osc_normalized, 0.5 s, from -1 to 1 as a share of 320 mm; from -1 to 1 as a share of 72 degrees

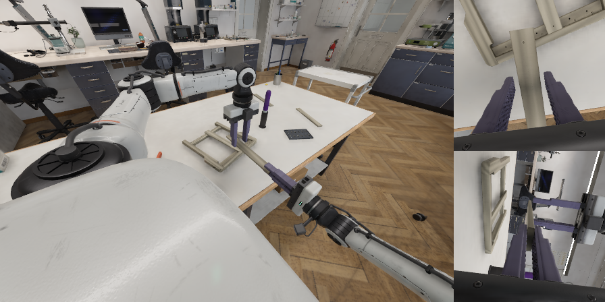R 449 282 899, 0 100 -1, 0 1 100, 9. L 450 451 916, 0 0 -100, 100 -2 0, 46. Base. Head 55 42. Camera 118 69 1312, 43 61 -67, 82 -57 0

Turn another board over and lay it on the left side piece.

[0.000, 0.000, 0.000, 0.000, 0.000, 0.000, 0.90, 0.000, 0.000, -0.011, 0.000, 0.000, 0.000, 0.29, 0.000, 0.000, 0.000, 0.000, 0.000]
